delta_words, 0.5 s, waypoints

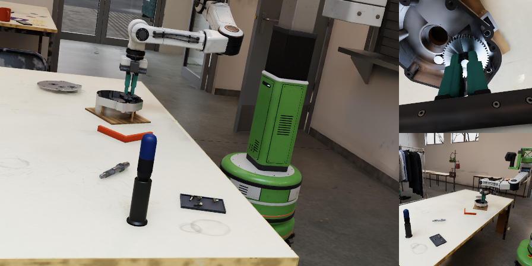R -187 448 2019, -2 100 0, 98 2 20, 11. Base. Camera 553, 5 27 96, 99 -17 0

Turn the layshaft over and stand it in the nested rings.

R left 1 down 6 close 11 B500500500
